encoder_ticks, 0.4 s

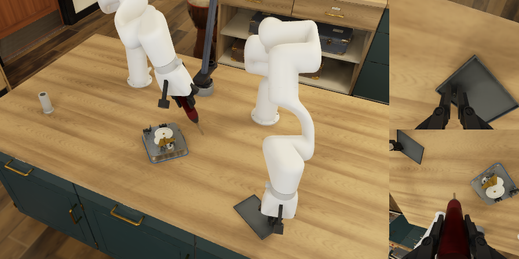R joints 28 28 20 71 11 82 42, 458 131 1064, -23 25 -94, 0 -97 -26, 36. L joints -7 32 -13 109 10 40 -12, 581 511 793, 0 0 -100, 25 -97 0, 11. Camera 1240 533 1739, -67 -31 -68, -43 90 0
2362,2366,2277,2857,2174,2976,2526,36,1968,2409,1900,3287,2164,2508,1915,11

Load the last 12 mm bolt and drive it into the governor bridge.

2361,2366,2278,2855,2175,2978,2526,20,1968,2411,1901,3287,2164,2505,1915,11
